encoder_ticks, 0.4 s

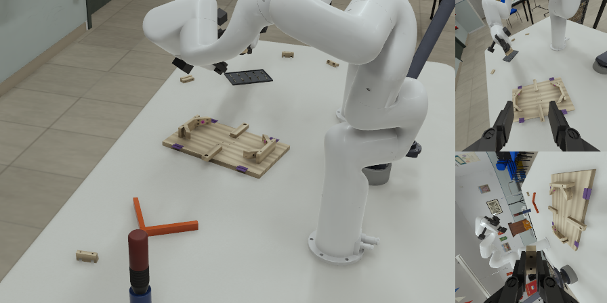R joints -3 4 -21 137 63 95 -39, 421 -250 220, -1 97 -24, -29 -24 -93, 14. L joints 58 -18 -48 128 45 72 -128, 419 108 315, -20 -80 -57, -88 40 -26, 53. Camera 65 1464 896, 19 -84 -51, -97 -24 4
2009,2098,1806,3601,2760,3131,1610,14,2711,1849,1506,3510,2559,2868,591,53

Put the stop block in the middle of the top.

2067,2139,1888,3680,2963,3172,1438,0,2737,1842,1484,3685,2858,2750,565,53
